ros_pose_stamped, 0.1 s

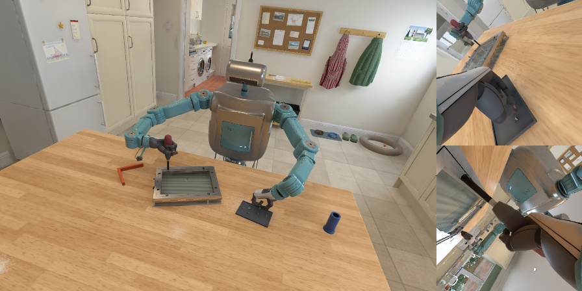R 558 -225 939, 41 91 -3, -91 42 2, 0, tips 36 62 103, 20 35 71, 5 34 70. L 608 211 773, 0 1 -100, 24 97 1, 0, tips 18 -39 106, 19 -52 108, 7 -44 69. Base. Camera 1406 153 1501, -86 -18 -48, -26 96 10
right_pose: {position: {x: 0.5584, y: -0.2254, z: 0.9392}, orientation: {x: -0.383, y: 0.607, z: 0.382, w: 0.583}}
right_gripper: {position: 0.0000}
right_thumb: {thumb_x: 0.0356, thumb_y: 0.0623, thumb_z: 0.1033}
right_index: {index_x: 0.0196, index_y: 0.0351, index_z: 0.0709}
right_middle: {middle_x: 0.0048, middle_y: 0.0343, middle_z: 0.0702}
left_pose: {position: {x: 0.6082, y: 0.2106, z: 0.7732}, orientation: {x: -0.122, y: -0.992, z: -0.006, w: 0.001}}
left_gripper: {position: 0.0000}
left_thumb: {thumb_x: 0.0178, thumb_y: -0.0388, thumb_z: 0.1062}
left_index: {index_x: 0.0191, index_y: -0.0518, index_z: 0.1077}
left_middle: {middle_x: 0.0067, middle_y: -0.0438, middle_z: 0.0693}
base: {forward: 0.0000, left: 0.0000, turn_left: 0.000}

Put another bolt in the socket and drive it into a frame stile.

right_pose: {position: {x: 0.5584, y: -0.2256, z: 0.9351}, orientation: {x: -0.384, y: 0.605, z: 0.381, w: 0.583}}
right_thumb: {thumb_x: 0.0342, thumb_y: 0.0655, thumb_z: 0.1023}
right_index: {index_x: 0.0217, index_y: 0.0462, index_z: 0.0551}
right_middle: {middle_x: 0.0058, middle_y: 0.0443, middle_z: 0.0582}
left_pose: {position: {x: 0.6085, y: 0.2104, z: 0.7730}, orientation: {x: -0.122, y: -0.992, z: -0.006, w: 0.001}}
left_thumb: {thumb_x: 0.0179, thumb_y: -0.0404, thumb_z: 0.1055}
left_index: {index_x: 0.0194, index_y: -0.0500, index_z: 0.1065}
left_middle: {middle_x: 0.0067, middle_y: -0.0438, middle_z: 0.0702}
